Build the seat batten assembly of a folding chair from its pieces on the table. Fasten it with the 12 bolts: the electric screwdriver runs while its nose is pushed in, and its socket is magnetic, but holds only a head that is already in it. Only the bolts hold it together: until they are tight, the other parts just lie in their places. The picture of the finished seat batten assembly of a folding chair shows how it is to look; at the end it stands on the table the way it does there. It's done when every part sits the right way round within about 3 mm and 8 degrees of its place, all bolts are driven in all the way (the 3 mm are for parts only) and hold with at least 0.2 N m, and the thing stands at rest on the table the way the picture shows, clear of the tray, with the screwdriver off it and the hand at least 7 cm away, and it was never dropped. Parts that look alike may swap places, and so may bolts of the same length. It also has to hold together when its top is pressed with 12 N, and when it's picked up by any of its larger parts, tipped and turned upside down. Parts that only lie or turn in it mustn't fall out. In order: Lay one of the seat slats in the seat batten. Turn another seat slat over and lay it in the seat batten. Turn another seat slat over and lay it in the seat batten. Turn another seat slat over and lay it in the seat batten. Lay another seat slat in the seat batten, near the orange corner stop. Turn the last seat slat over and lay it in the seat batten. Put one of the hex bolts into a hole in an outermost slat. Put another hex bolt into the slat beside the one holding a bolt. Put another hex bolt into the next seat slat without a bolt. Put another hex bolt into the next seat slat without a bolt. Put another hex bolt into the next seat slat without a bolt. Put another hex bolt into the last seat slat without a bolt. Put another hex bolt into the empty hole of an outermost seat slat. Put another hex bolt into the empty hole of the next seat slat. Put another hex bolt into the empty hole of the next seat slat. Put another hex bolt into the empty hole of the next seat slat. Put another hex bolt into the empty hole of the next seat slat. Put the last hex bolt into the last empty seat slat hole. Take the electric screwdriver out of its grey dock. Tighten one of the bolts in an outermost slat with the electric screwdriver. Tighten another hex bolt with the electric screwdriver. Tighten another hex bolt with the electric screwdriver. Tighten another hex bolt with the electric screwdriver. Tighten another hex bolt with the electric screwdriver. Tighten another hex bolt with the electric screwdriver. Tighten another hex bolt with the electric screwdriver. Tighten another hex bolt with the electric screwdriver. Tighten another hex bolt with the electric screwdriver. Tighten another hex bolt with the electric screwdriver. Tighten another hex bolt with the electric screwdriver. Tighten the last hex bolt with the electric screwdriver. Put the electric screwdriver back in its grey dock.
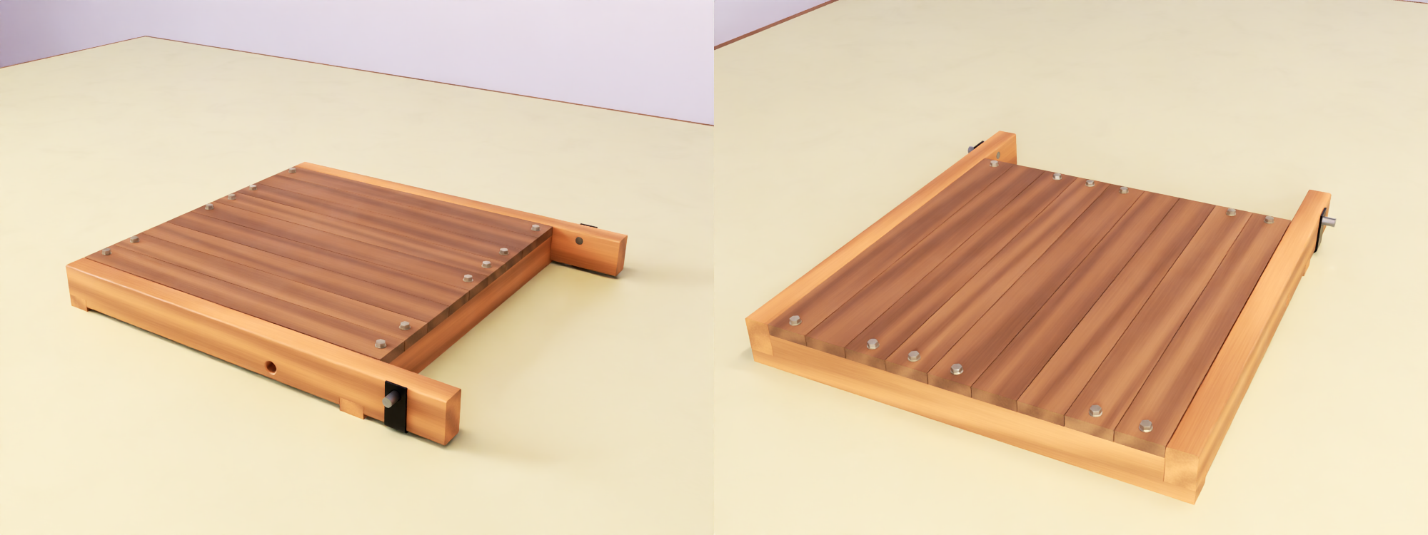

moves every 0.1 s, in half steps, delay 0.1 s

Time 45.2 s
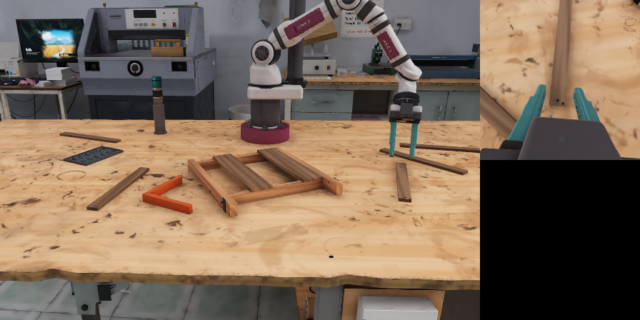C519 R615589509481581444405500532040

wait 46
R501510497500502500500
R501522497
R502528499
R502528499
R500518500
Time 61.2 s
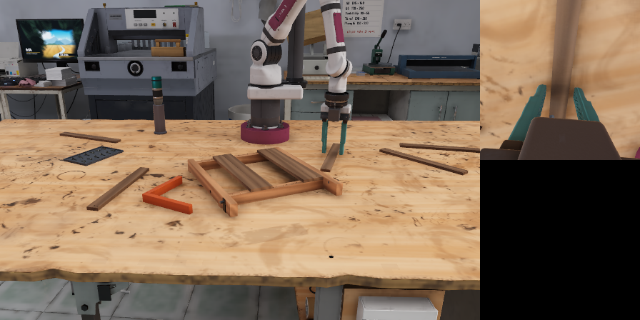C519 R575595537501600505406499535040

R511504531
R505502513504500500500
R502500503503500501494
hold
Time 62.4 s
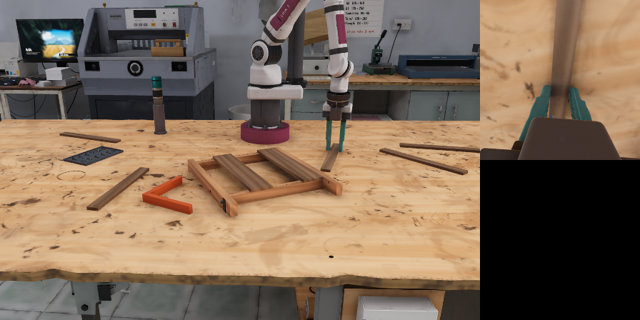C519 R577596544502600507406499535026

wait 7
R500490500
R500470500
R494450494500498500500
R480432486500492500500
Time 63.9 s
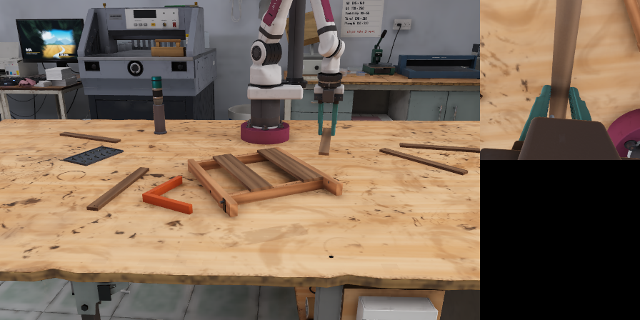C519 R567581537502600508402500522026

R410496444498466504500
R410498444498466504500
R410498444498466504500
R409498442498466504500
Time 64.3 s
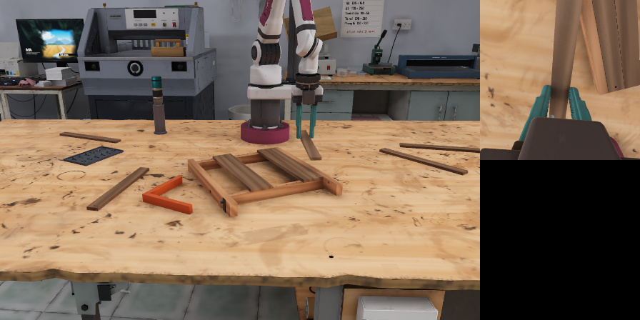C519 R549580526501600508400501498026

R410498444498466504500
R410498444499466505500
R414502446499468505500
R419514451498470504500
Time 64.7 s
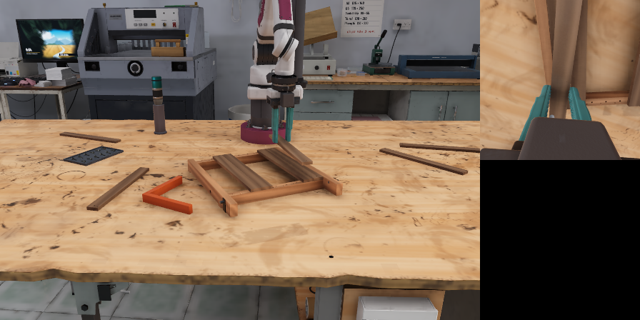C519 R531580514499600508403501474026

R440524462498478504500
R467532480499488503500
R488528491
hold
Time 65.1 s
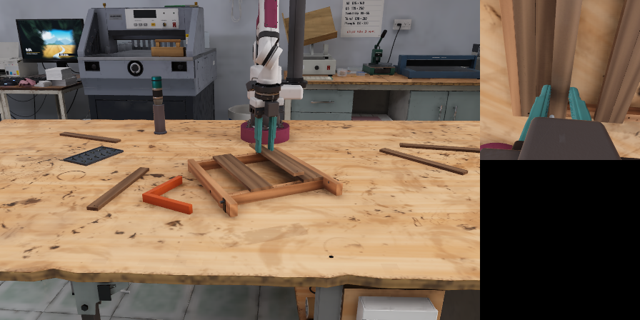C519 R521585508497600507408500462026

R500504500
hold
hold
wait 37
R500500500498500504500
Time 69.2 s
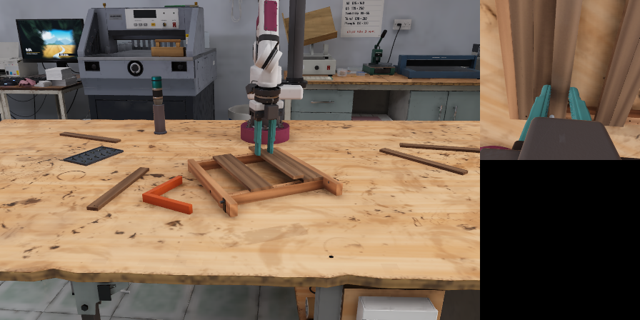C519 R521586508497600507408500461026

R499504498495500508500
R497506499495498510500
R497504499497498511500
R499504498496500509500
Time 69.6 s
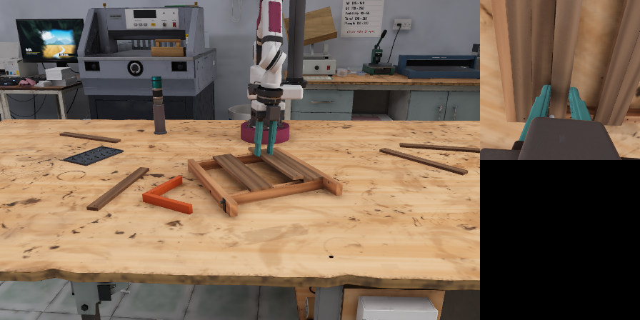C519 R520587508491600504408493461026

R499506498
R500506500
R501502502
R503500501
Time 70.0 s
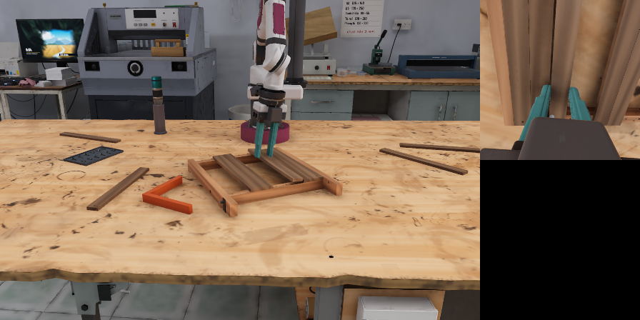C519 R520588507488599503408490461026

R503500501
R503500501502500499500
R503500501502500496500
R500502500503500493500
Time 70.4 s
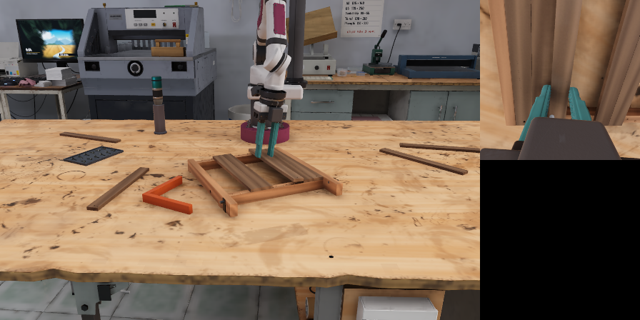C519 R521588508488599504408491461026

R500504500504500491500
R500504500504500491500
R500502500503500493500
hold
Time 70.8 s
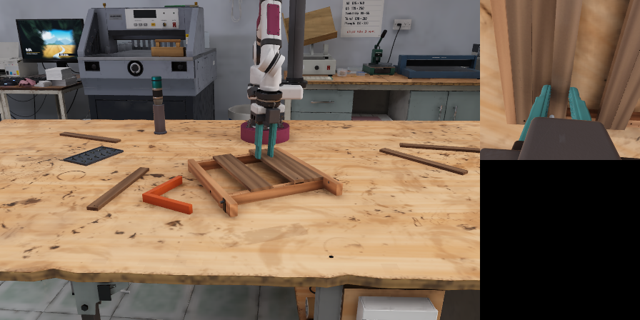C519 R521589508495600506408498461026

R498500501499500498500
R498502501499500498515
R499500498500500500506
hold
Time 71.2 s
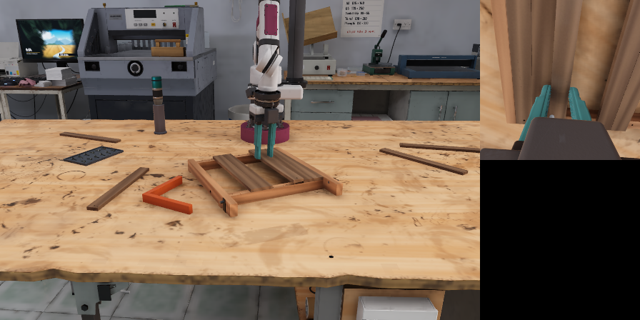C519 R521589508496600506408499461026

hold
hold
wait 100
R498490501
R496472500500502500508
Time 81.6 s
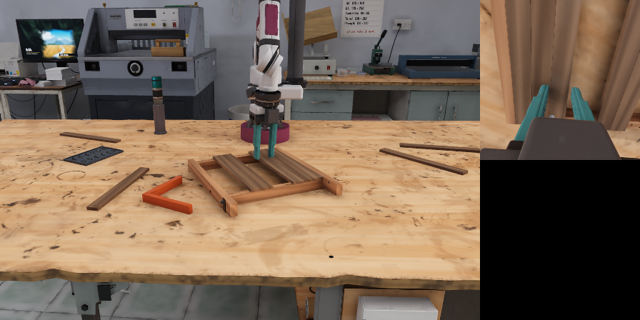C519 R521589508496600506408498461032

R475464497497506499500
R443470494493512497500
R417482494491518496500
R404494492489520497500
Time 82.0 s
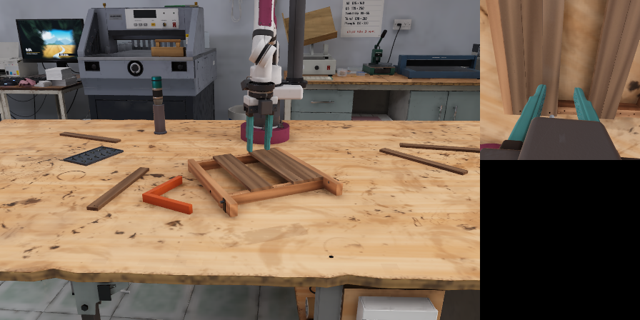C519 R515583507497600504406499465040

R400502492489522497500
R398506493489522497500
R395506493488522500500
R395504493488522503500
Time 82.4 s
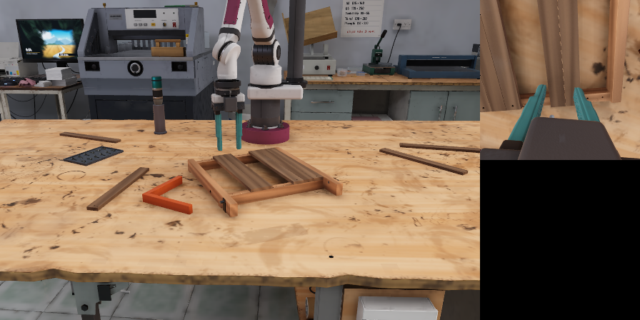C519 R495582505501600496402501480040

R397504492488522503500
R397506492487524501500
R397506492487524501500
R397504492488522503500
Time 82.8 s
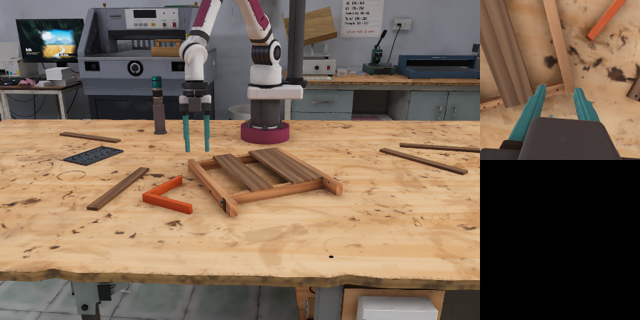C519 R473583504501599487400500496040

R398504493489522504500
R396506494489524504500
R400510492488522503500
R407516493489520504500
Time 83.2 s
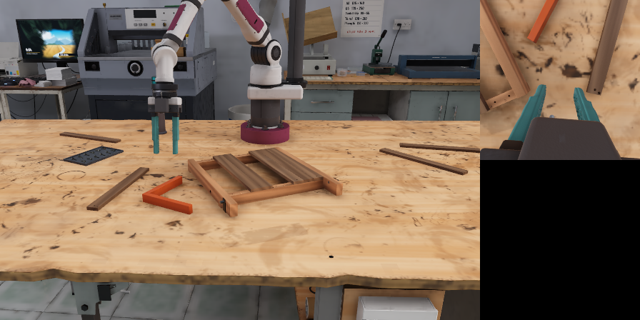C519 R452584502498598479401500512040

R431524494491516505500
R463530497
R486526499
R496514500498502501500
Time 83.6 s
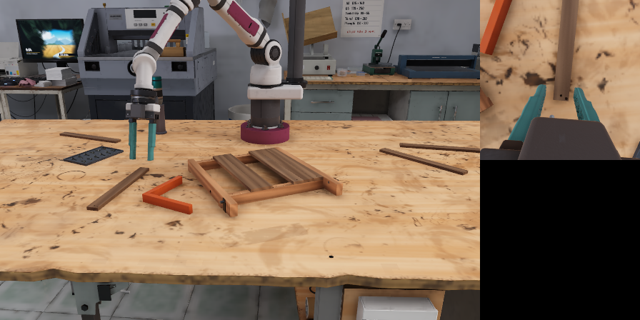C519 R438588501494596474402500522040

hold
hold
hold
hold
hold
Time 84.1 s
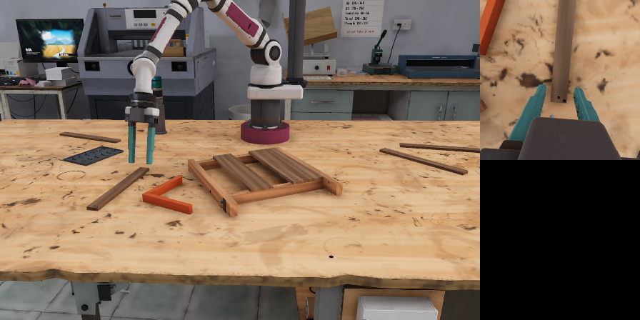C519 R437590501493596473403500523040

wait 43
R500502500
R500512500
R500524500
R500528500
R500526500
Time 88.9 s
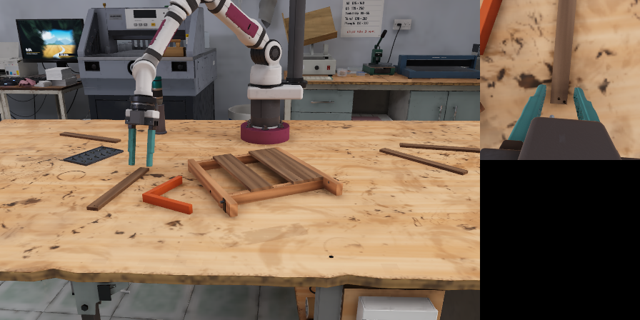C519 R437593501493596473403500523040

R500514500
R500504500500502500497
R500500500500502500509
hold
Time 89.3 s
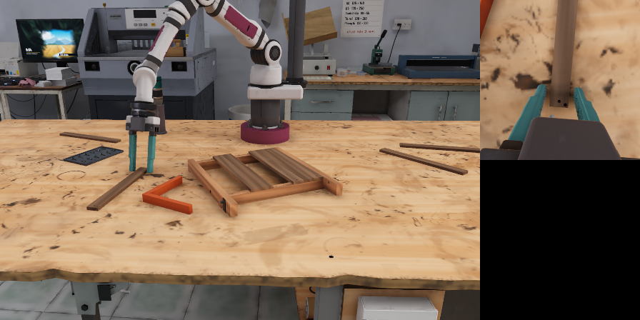C519 R437596501493596473403500524040

R500500500500498500497
hold
R500500500500500500500
R500500500500502500497
